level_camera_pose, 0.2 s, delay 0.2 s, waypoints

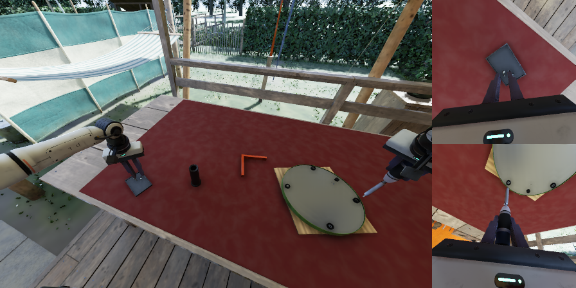R 572 371 265, 51 83 24, -42 0 91, 31. L -356 552 383, -1 100 0, -93 -1 -37, 22. Base. Camera 594, 0 69 72, 100 0 0
R643593316551583524458500591031 L411638346499600500407499463022 B500500500

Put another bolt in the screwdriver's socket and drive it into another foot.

R643596317551583524457500590000 L411638346500600500407500463022
